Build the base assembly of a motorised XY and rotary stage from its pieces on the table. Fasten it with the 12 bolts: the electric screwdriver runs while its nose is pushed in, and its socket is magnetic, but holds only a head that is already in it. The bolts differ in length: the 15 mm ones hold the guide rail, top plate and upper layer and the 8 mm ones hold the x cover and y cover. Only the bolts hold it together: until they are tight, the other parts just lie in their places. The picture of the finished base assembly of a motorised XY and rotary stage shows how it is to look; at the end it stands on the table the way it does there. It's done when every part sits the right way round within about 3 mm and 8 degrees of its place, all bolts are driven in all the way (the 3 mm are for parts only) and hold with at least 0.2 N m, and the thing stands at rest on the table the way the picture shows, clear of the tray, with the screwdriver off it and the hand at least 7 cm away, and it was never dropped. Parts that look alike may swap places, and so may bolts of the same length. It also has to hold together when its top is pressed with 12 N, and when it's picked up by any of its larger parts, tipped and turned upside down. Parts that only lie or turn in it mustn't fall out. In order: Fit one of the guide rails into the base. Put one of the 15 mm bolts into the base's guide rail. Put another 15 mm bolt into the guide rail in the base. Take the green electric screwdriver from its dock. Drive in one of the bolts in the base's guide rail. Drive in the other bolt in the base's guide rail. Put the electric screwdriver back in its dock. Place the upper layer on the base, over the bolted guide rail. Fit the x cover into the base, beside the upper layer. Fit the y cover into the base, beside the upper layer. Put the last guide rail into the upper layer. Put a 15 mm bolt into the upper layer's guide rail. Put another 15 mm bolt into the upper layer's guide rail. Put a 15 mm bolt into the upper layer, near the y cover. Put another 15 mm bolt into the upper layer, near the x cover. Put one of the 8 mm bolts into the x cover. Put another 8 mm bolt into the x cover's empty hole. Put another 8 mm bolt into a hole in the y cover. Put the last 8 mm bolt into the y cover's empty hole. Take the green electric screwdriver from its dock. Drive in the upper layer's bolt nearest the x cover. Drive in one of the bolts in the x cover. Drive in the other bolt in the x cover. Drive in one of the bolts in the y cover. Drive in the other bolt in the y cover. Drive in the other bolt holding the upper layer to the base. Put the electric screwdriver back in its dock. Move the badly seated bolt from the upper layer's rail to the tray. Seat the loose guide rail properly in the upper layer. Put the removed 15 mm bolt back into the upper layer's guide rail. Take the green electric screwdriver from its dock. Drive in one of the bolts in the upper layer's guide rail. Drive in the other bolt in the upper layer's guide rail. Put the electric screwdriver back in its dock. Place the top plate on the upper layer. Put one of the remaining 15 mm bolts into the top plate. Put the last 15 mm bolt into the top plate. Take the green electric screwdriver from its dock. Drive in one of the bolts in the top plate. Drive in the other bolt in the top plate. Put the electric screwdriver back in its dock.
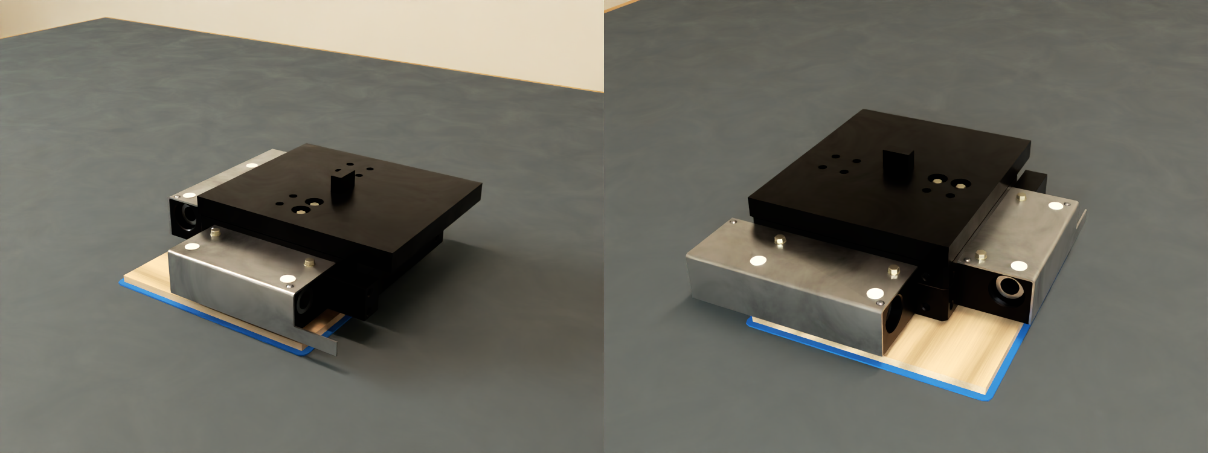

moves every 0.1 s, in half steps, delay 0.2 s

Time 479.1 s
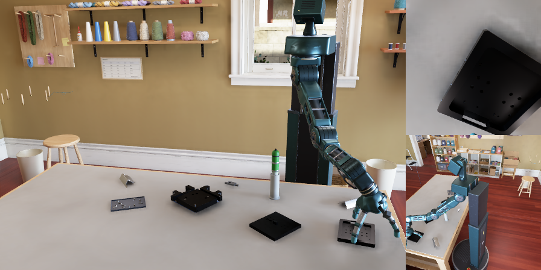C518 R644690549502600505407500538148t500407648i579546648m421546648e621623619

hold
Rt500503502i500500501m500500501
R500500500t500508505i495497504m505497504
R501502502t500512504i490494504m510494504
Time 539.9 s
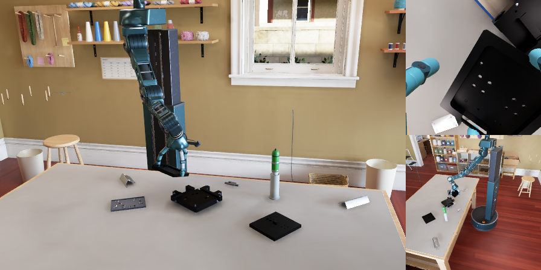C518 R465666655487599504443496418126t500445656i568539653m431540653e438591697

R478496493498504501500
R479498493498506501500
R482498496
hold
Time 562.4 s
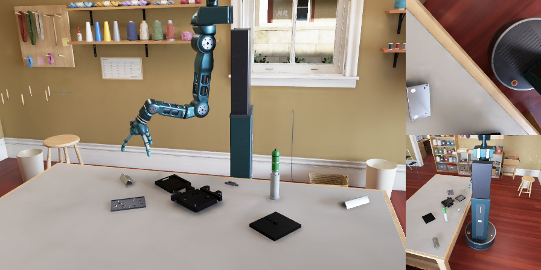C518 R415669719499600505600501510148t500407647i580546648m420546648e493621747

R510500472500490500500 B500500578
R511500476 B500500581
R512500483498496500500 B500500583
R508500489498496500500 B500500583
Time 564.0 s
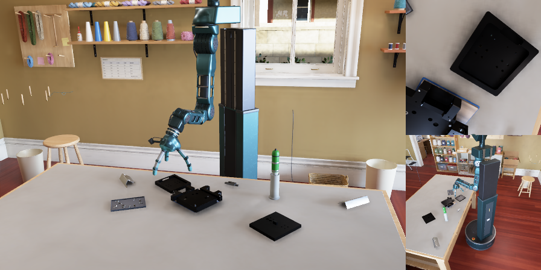C518 R458669658496600503570501572148t500407647i580546648m420546648e500621729

R490500508
hold
hold
hold
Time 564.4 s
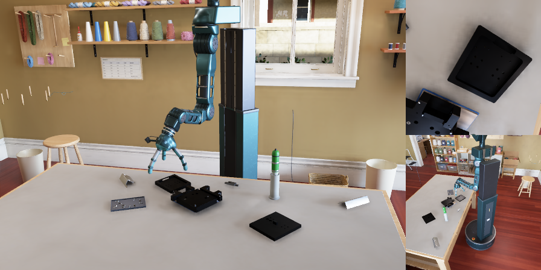C518 R454669662497600503573500568148t500407647i580546648m420546648e499621730

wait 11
R498508499
R497526498
R494548498
R492570497500502500500
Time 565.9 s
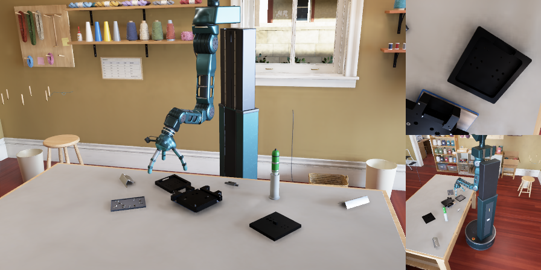C518 R453669662497600503573501568148t500407647i580546648m420546648e499621730

R492576494
R495564497
R498542499
R500520500
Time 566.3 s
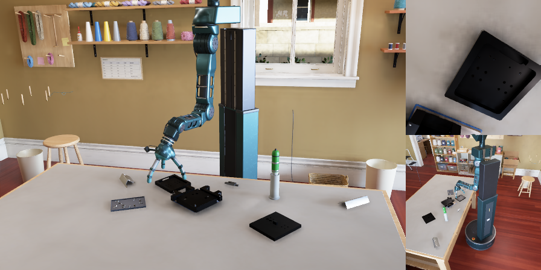C518 R452682661497600503574500567148t500407647i580546648m420546648e499621729

hold
hold
hold
hold
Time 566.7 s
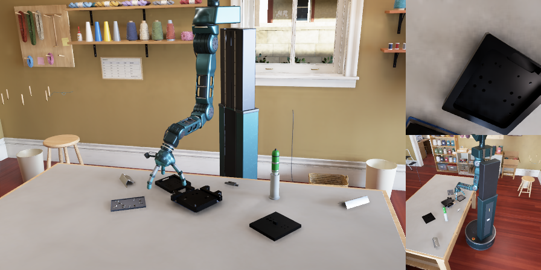C518 R452688661497600503574500567148t500407647i580546648m420546648e498621728

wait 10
R500502500
R503508502
R507516504
R505518503
R502516501
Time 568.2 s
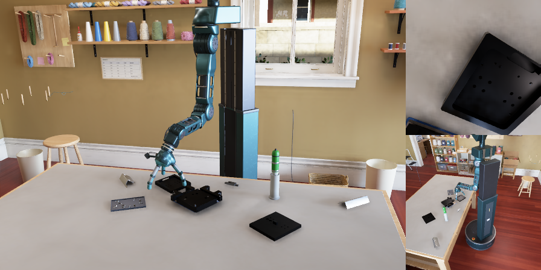C518 R452689661497600503574500567148t500407647i580546648m420546648e499621728

R500512500
R500508500
hold
Rt500504502i497498502m504498502
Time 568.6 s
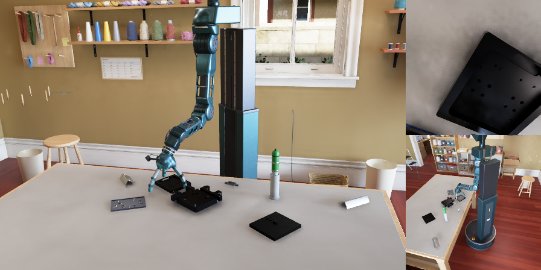C518 R453692661497600503574501567148t500407647i580546648m420546648e499621729

R500500500t500510505i492495505m509495505
R500502500t500512505i490494505m510494505
Rt500509503i490494503m509495503
Rt500505501i491495501m508495501
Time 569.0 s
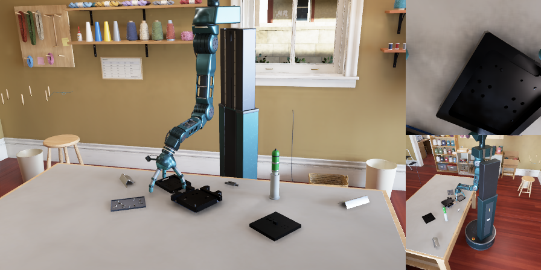C518 R453692661497600503574501567148t500414651i575544651m425543651e499621729

Rt500503500i500500501m501500501
Rt500504500i500500501m500500501
Rt500508500
Rt500504500i496498501m504498501
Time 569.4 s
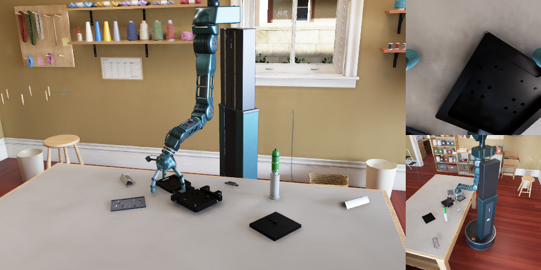C518 R453692661497600503574501567146t500422653i573542652m428541652e499621729

Rt500502502i488493504m512493504
Rt500508503i478487505m522487505
Rt500517503i468481505m532482505
hold
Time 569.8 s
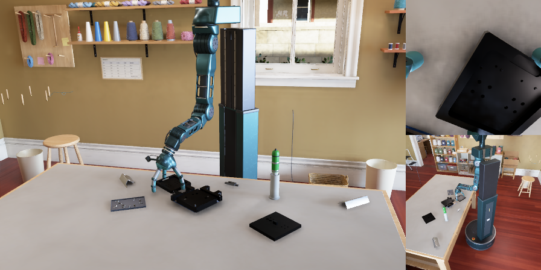C518 R453692661497600503574501567141t500427654i571541652m430541653e499621729

Rt500509501m531482504
Ri469482505
hold
hold
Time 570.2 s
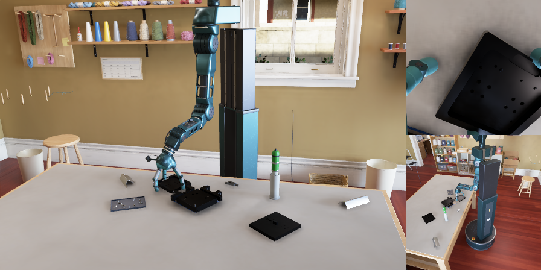C518 R453692661497600503574500567128t500444657i570541652m431540653e499621729

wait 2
R498498499
R498486499
R498472499
R504454493
R512442482
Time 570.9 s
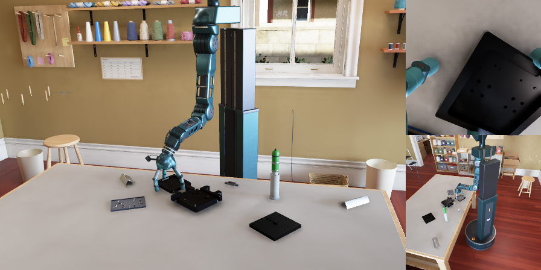C518 R452691661496600503574501567128t500444657i570541652m431540653e499621729

R524438458499500497500
R537442435
R543450418499500497500
R547456413
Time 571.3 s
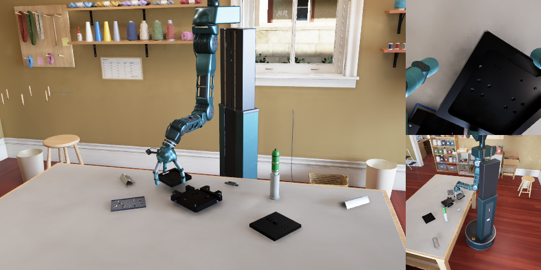C518 R455681657497600502574501567128t500444657i570541652m431540653e499620727

R551466411499500497500
R555476409
R552490409499500497500
R550498408498500496500
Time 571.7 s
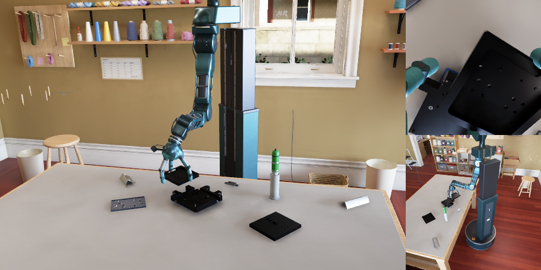C518 R464672640498600502574501567128t500444657i570541653m431540653e497618715

R548506412
R546510418
R538510437
R526506457497498498500
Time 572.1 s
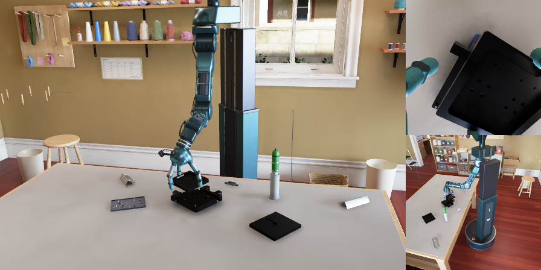C518 R475672621499600501574500567128t500444657i570541653m431540653e498612698

R515502478
R504498493499500497500
hold
hold
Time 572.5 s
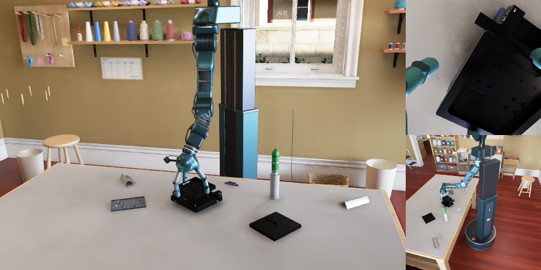C518 R481674611500600500573500568128t500444657i570541653m431540653e499606689

R499500502500500500500
hold
hold
hold
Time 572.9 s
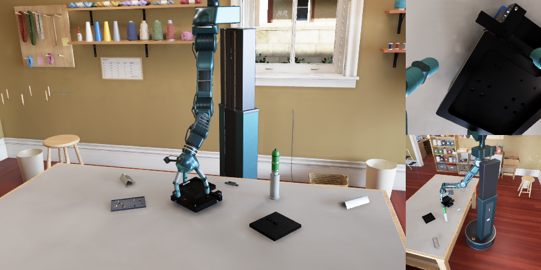C518 R481674611500600500574500568128t500444657i570541653m431540653e499606689

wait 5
R500496500
R500498500
R503506502498500503500
R508518506494500505500
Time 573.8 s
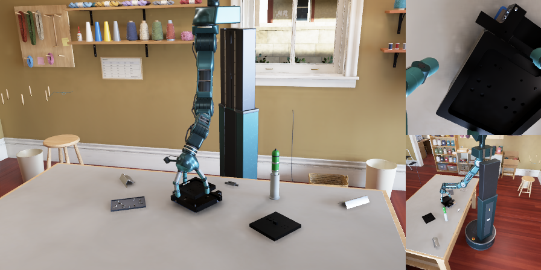C518 R481674611500600500574500568128t500444657i570541653m431540653e499606689

R508528506494500505500
R503530502
R502522501
hold
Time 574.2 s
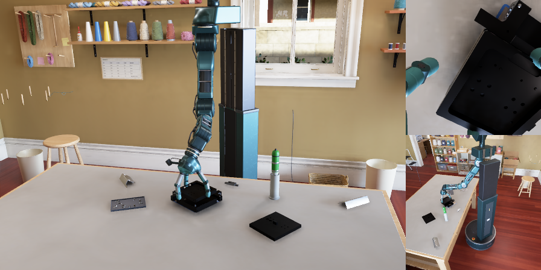C518 R482679612497600496574505568128t500444657i570541653m431540653e500607691

hold
hold
hold
hold
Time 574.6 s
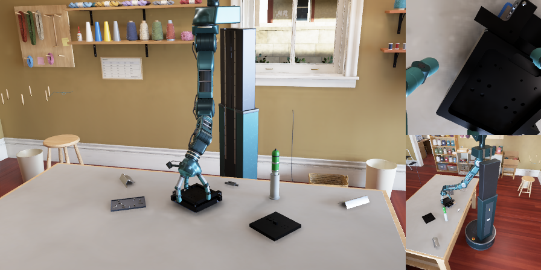C518 R482681612497600496574505568128t500444657i570541653m431540653e501607690

hold
hold
hold
hold
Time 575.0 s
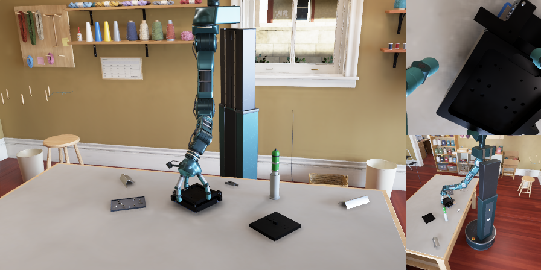C518 R482681612497600496574505568128t500444657i570541653m431540653e501607690

hold
hold
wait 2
R500500500500500500500
R500504500499500502500
